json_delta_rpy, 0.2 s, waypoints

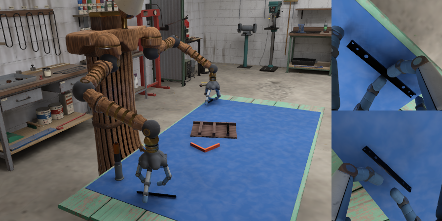R 656 -665 66, 0 0 -100, 96 30 0, 27, tips 0 -23 162, 146 0 157, 0 23 163, -146 0 157. L 365 770 30, 0 0 -100, -100 7 0, 10, tips 0 15 163, 122 0 174, 0 -15 163, -122 0 174. Base. Camera 1346 -1688 866, -48 81 -33, 86 50 -3

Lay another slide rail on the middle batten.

{"right": {"position": {"x": 0.0, "y": -0.1, "z": -0.1}, "thumb": {"thumb_x": 0.0, "thumb_y": -0.1, "thumb_z": 0.0}, "index": {"index_x": -0.5, "index_y": 0.0, "index_z": 0.8}, "middle": {"middle_x": 0.0, "middle_y": -0.4, "middle_z": -0.1}, "ring": {"ring_x": 0.7, "ring_y": 0.0, "ring_z": 0.7}}, "left": {"position": {"x": 0.4, "y": -1.8, "z": 19.9}, "grip": 0.00, "thumb": {"thumb_x": 0.0, "thumb_y": -3.6, "thumb_z": -2.2}, "index": {"index_x": 0.4, "index_y": 0.0, "index_z": 0.1}, "middle": {"middle_x": 0.0, "middle_y": 5.0, "middle_z": -3.2}, "ring": {"ring_x": 0.4, "ring_y": 0.0, "ring_z": 0.2}}, "base": {"forward": -0.1, "left": -0.1, "turn_left": 0.0}}
